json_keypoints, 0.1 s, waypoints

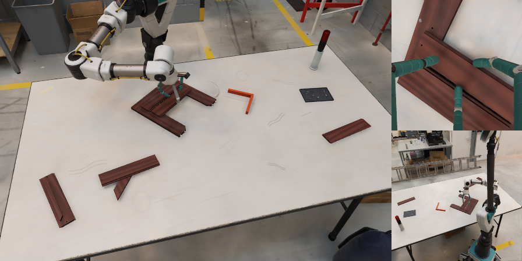R 455 -229 796, -12 26 -96, 14 -95 -28, 65, tips 0 -42 199, 30 22 198, -30 21 198. Base. Camera 1303 -908 1783, -47 46 -76, 69 73 1
{"arm": {"points": [470.2, -260.8, 911.3, 449.4, -188.7, 808.4, 461.5, -269.5, 784.5], "thumb": [0.0, -42.2, 199.3], "index": [30.4, 21.9, 198.4], "middle": [-30.5, 21.4, 198.4]}, "base": [0.0, 0.0, 0.000]}

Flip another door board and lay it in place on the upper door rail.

{"arm": {"points": [470.4, -261.9, 911.4, 450.8, -195.9, 806.9, 460.5, -263.7, 786.6], "thumb": [0.0, -44.2, 199.3], "index": [10.3, 18.7, 193.2], "middle": [-10.6, 19.5, 193.2]}, "base": [0.2, -0.4, 0.001]}
